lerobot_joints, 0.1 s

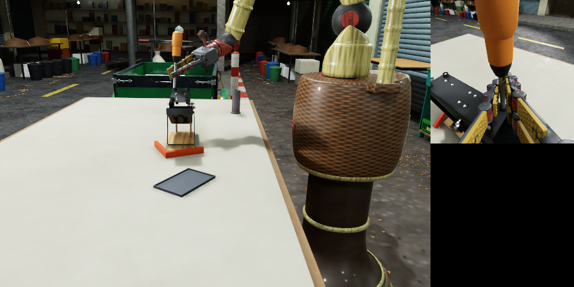R joints 23 11 51 97 110 59 19, 648 -15 236, 73 57 -38, 63 -78 4, 9. Torso joints 256. Base. Camera 455 1289 400, 3 -95 -31, -100 -3 1
{"j1.pos": 22.9, "j2.pos": 11.1, "j3.pos": 51.1, "j4.pos": 97.0, "j5.pos": 109.7, "j6.pos": 59.0, "j7.pos": 18.8, "grip.pos": 7, "t1.pos": 256.2, "forward.pos": 0.0, "left.pos": 0.0, "turn_left.pos": 0.0}

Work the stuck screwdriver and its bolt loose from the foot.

{"j1.pos": 22.9, "j2.pos": 11.0, "j3.pos": 50.9, "j4.pos": 97.0, "j5.pos": 109.5, "j6.pos": 58.7, "j7.pos": 19.1, "grip.pos": 3, "t1.pos": 256.2, "forward.pos": -0.1, "left.pos": 0.0, "turn_left.pos": 0.0}
